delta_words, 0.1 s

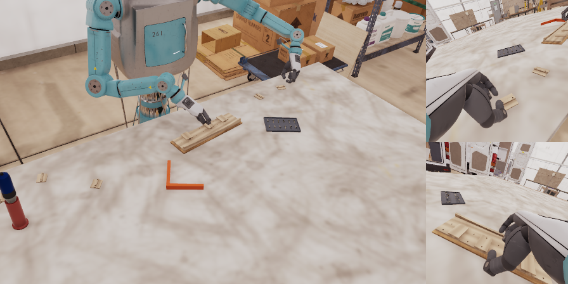R 19 1010 1349, 39 89 23, 65 -9 -75, 30, tips 16 16 107, 16 78 107, 6 43 74. L 412 1029 1725, -38 91 -15, -38 0 93, 6, tips 18 -32 107, 18 -62 108, 6 -44 74. Base. Camera 1060, 4 64 77, 100 -6 0

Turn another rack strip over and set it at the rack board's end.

R close 1t500501500i500500500m500500500 L left 11 down 12 near 6 open 1t500501500i500500500m500500499
